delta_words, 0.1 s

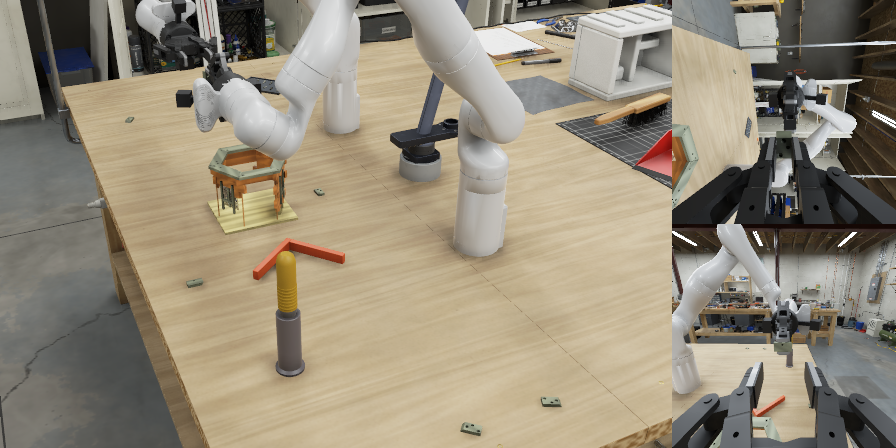R -281 483 1463, 42 0 -91, -91 -1 -42, 43. L -229 488 1354, -41 5 91, 0 -100 5, 15. Camera 827, 0 51 86, 100 0 0

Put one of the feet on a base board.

R right 0 L left 16 up 4 away 28 tipaway 3 close 15
